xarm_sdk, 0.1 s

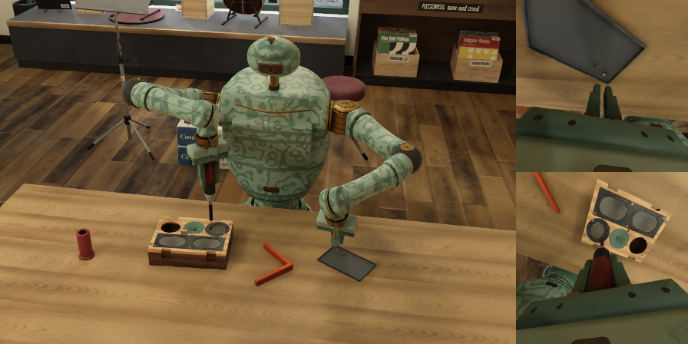R 509 -140 217, 1 1 -100, 61 -79 -1, 31. L 497 255 44, -41 10 -91, -22 -98 0, 8. Base. Camera 1923 235 1089, -85 -14 -50, -16 99 1
right.set_servo_cartesian([509.5, -140.2, 217.5, -179.7, -0.9, 37.7])
right.set_gripper_position(243)
left.set_servo_cartesian([497.4, 254.5, 44.2, -179.9, 25.1, -12.6])
left.set_gripper_position(61)
base.move(0.0, 0.0, 0.0)

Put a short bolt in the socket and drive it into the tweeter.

right.set_servo_cartesian([509.3, -140.4, 217.8, -179.7, -0.8, 37.7])
right.set_gripper_position(166)
left.set_servo_cartesian([497.0, 254.7, 42.0, -179.9, 25.1, -12.6])
left.set_gripper_position(69)
base.move(0.0, -0.1, 0.0)
